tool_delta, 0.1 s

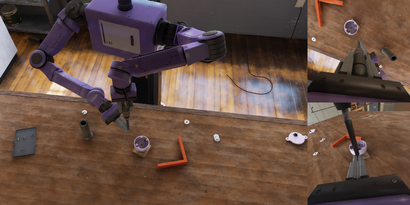R -126 1092 707, 69 35 -63, -67 0 -74, 2. L -117 922 699, 0 100 0, -99 0 -13, 31. Base. Camera 1923, 0 79 62, 100 0 0

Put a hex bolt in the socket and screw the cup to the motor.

R500500500500500500498 L500500499500500501470 B500500500
